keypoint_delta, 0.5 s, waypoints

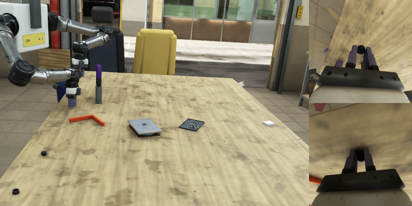R -442 619 1814, 0 100 0, -4 0 100, 21. L -450 504 2060, -1 100 -1, 89 1 45, 21. Base. Camera 633, 2 31 95, 100 -6 0

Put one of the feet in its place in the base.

R500493500499500522501500479 L500495500482500491518500509 B500500500
